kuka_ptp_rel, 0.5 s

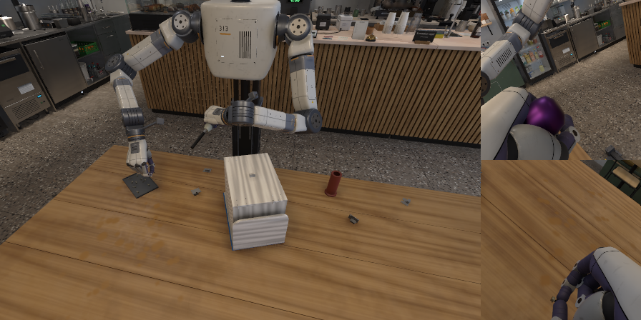R joints 29 60 -56 104 49 -41 34, 502 -251 102, -8 18 -98, 97 25 -3, 0, tips 19 40 106, 19 53 108, 7 45 63, -10 43 57, -22 42 51. L joints 26 15 -40 106 90 -92 -40, 315 -40 237, -44 -22 -87, 25 90 -36, 0, tips 36 -63 103, 19 -34 73, 6 -34 72, -9 -31 65, -21 -31 62. Torso joints 794. Base. Camera 1101 232 712, -77 -17 -62, -22 98 0

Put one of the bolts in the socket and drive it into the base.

R: PTP_REL {A1 10.06, A2 -4.68, A3 -3.96, A4 -4.57, A5 21.20, A6 -4.88, A7 -23.27}
L: PTP_REL {A1 -0.05, A2 0.02, A3 -0.01, A4 -0.05, A5 -0.02, A6 0.02, A7 -0.10}
